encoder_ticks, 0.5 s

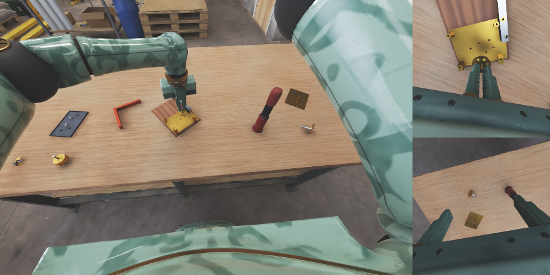R joints 120 -22 67 104 4 150 28, 402 -409 381, 0 0 -100, 0 100 0, 110. L joints 106 11 -105 72 125 -95 100, 578 55 110, 1 4 -100, 20 -98 -3, 8. Torso joints 244. Base. Camera 176 -6 505, 54 -5 -84, -9 -100 0
3410,1797,2811,3226,2090,3749,2372,110,3249,2178,858,2867,3466,965,3187,8,244,0,0,2048

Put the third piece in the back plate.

3410,1798,2812,3225,2090,3750,2372,110,3213,2119,861,2720,3472,983,3206,0,244,0,0,2048
